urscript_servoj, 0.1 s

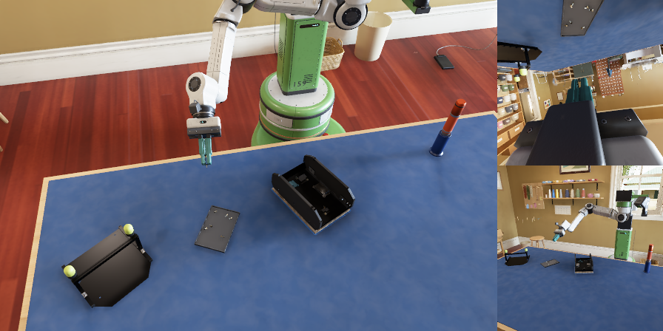R joints 98 105 -130 89 45 15 -121, 757 -558 957, 86 -10 -51, 13 99 3, 5. Torso joints 342. Base. Camera 1539 -594 1819, -64 13 -75, 20 98 0
servoj([1.7136, 1.8293, -2.2617, 1.5453, 0.7805, 0.2559, -2.1203])
rq_move(241)
set_torso([0.342])
set_base([0.000, 0.000, 0.0000])

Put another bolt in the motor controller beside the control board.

servoj([1.6674, 1.8399, -2.2377, 1.5840, 0.8110, 0.1087, -2.0517])
rq_move(254)
